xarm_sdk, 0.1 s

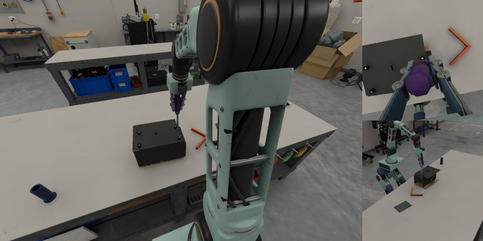R 543 -56 303, 26 1 -97, 0 -100 -1, 27. Base. Camera 1 108 691, 72 -25 -65, -32 -95 0
arm.set_servo_cartesian([543.2, -55.9, 303.0, -179.7, -15.0, 0.0])
arm.set_gripper_position(169)
base.move(0.0, 0.0, 0.0)

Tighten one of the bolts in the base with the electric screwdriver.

arm.set_servo_cartesian([542.6, -55.7, 303.3, -179.6, -15.1, 0.0])
arm.set_gripper_position(2)
